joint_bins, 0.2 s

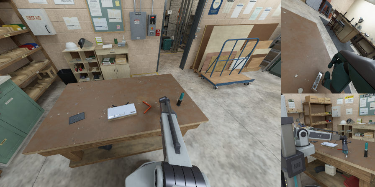R joints 17 75 109 -32 -96 123, 522 -252 36, 0 0 -100, -74 -67 0, 0, tips 17 34 104, 19 62 104, 7 36 87, -9 31 78, -18 32 71. Torso joints 645. Base. Camera 36 155 872, 73 -13 -67, -18 -98 0

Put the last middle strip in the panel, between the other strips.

129 127 132 128 128 129 0 128 128 128 128 128 128 128 128 128 128 128 128 128 128 128 128 128 128 128
